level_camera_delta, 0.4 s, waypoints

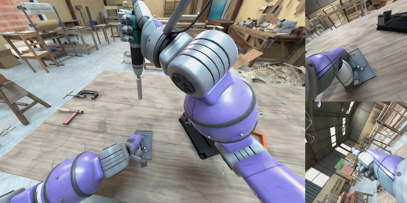R -100 11 280, -97 -17 18, 19 -3 98, 0, tips 65 96 80, 22 35 62, 5 31 60, -12 30 57. L -52 510 208, 20 98 -1, -6 0 -100, 4, tips 17 -33 106, 18 -61 108, 6 -44 74, -10 -40 66. Base. Head 10 42. Camera 514, 0 67 74, 100 0 0

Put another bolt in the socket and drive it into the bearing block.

R500500500500500499500t500500500i500503497m500505496r500502497 L501502501500500500501t501500501i500500500m500501500r500500500 B500500500
